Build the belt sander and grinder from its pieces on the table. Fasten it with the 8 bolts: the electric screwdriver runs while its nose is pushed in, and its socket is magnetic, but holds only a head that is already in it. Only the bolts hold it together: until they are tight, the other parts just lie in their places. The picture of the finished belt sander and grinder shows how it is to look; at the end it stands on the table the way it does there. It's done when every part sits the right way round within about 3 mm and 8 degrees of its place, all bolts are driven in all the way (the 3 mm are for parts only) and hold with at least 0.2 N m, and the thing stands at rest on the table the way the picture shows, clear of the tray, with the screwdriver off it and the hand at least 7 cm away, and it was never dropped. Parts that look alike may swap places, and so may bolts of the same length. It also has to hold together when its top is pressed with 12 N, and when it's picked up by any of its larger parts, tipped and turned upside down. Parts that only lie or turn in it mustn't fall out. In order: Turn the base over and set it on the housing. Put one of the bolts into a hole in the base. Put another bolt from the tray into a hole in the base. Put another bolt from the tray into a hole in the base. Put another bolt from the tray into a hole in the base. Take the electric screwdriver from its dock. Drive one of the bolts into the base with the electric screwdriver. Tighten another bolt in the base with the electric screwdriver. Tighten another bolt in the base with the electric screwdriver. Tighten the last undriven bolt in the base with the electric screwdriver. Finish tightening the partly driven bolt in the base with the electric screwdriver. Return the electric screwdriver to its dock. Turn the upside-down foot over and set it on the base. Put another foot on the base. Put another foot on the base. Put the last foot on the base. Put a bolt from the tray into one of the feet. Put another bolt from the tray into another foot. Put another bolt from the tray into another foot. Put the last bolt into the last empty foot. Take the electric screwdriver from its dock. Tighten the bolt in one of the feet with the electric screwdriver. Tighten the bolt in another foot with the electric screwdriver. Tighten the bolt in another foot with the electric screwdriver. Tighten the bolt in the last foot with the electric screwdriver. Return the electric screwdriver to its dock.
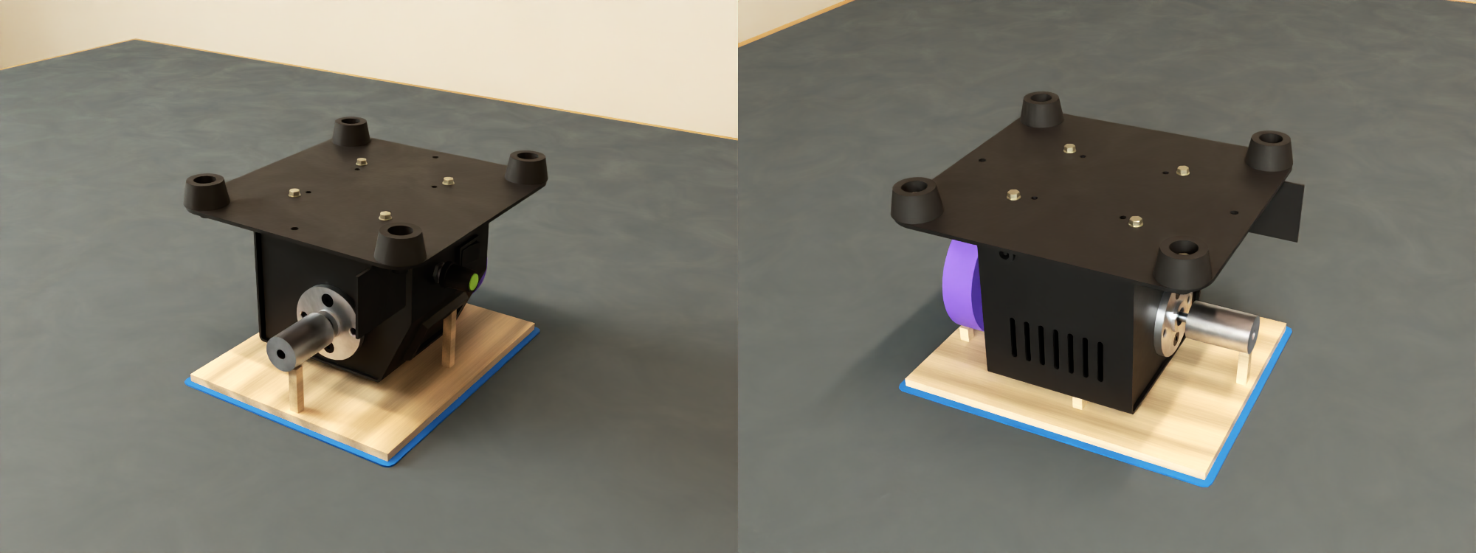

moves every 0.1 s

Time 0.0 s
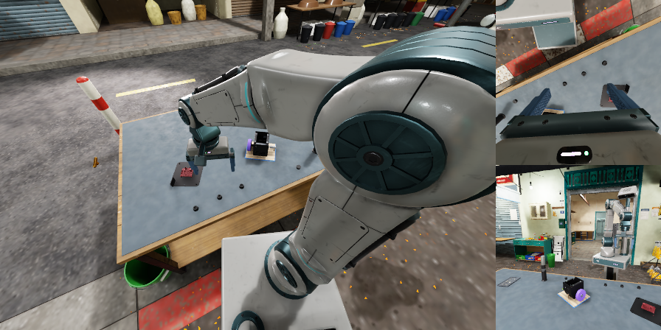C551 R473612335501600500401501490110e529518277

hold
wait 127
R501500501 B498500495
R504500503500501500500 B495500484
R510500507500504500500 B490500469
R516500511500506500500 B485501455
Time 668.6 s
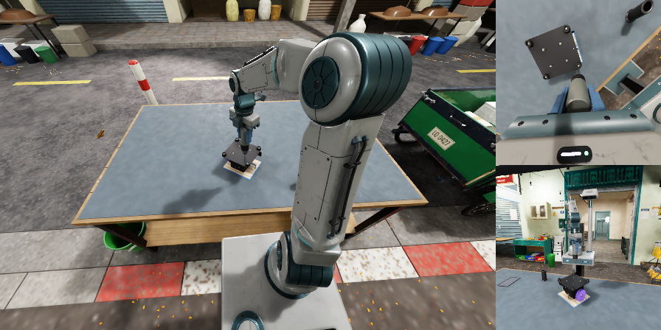C551 R497617379499600500574501433036e533524305

R504500504
R504500503
R504500503
R504500504
R504499503
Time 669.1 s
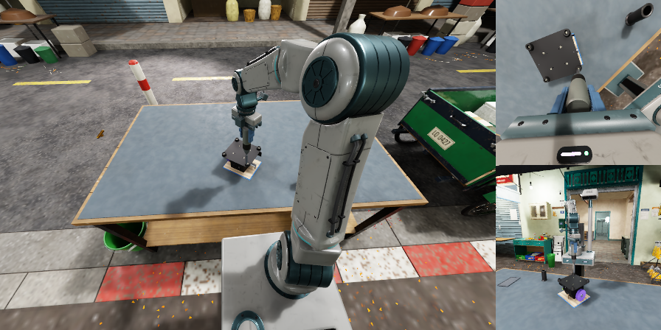C551 R499618381499600500574501433036e533525307

R503499502
R502498501
hold
R500499500
R500500500
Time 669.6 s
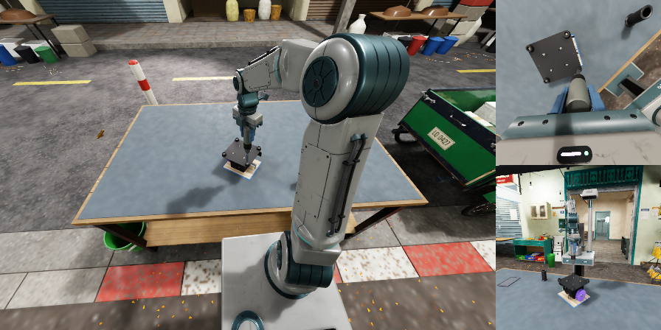C551 R500618381499600500574501433036e534525307

R499501499
hold
R500500500
R501501500
hold
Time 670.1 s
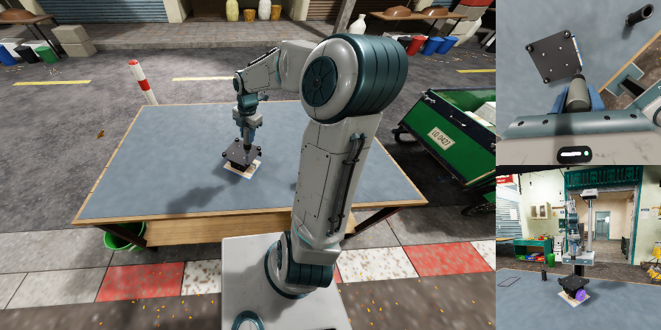C551 R500619381499600500574501433036e533525308

R500499500
hold
hold
hold
hold
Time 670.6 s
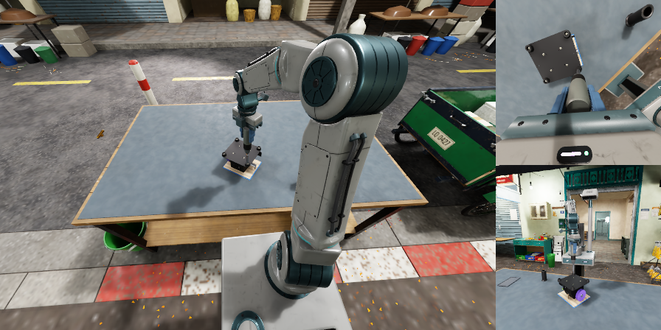C551 R499619381499600500574501433036e533525308

hold
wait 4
R500499499
hold
R499499498
R498500497
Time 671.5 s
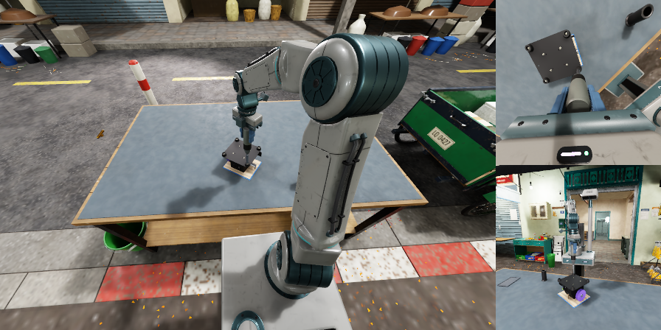C551 R499619381499600500574501433036e533525307

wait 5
R500500500
hold
hold
hold
hold
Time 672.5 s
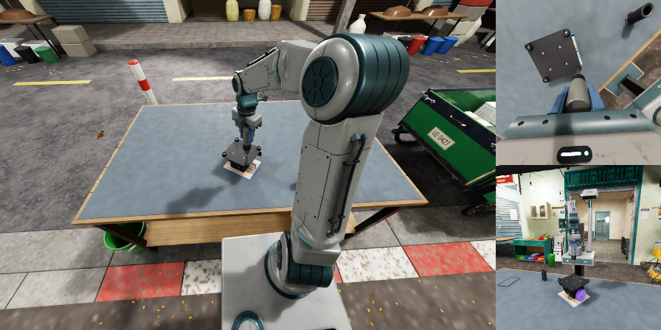C551 R499619380499600500574501433036e533525307

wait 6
R499500500
hold
hold
R501500499
hold
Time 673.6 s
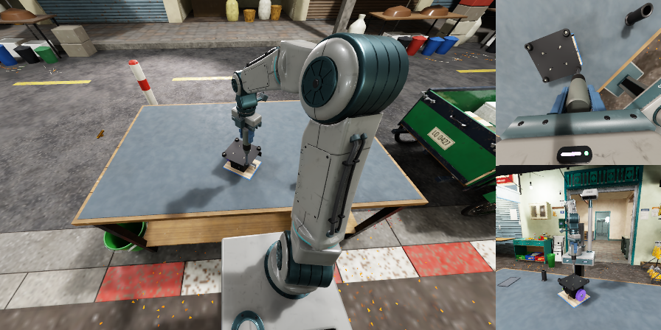C551 R499619380499600500574501433036e533525307

R502501500
hold
R501500501
R500500502
hold
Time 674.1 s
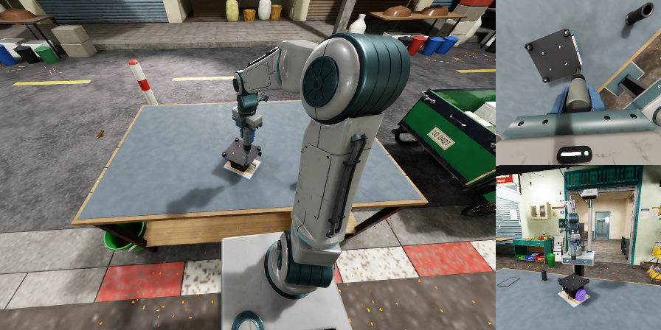C551 R499619381499600500574501433036e533525307

R499501501
R499500500
hold
R500500499
hold
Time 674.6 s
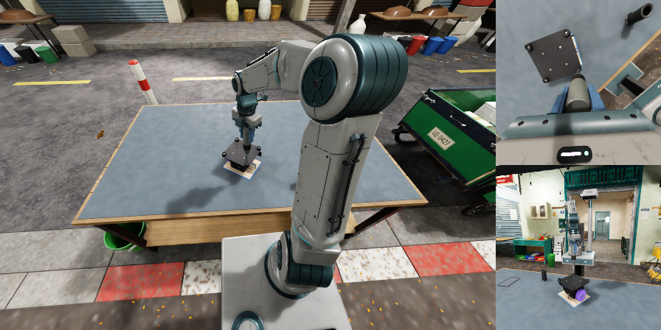C551 R499619381499600500574501433036e533525307

hold
hold
hold
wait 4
R500500499
R500500498
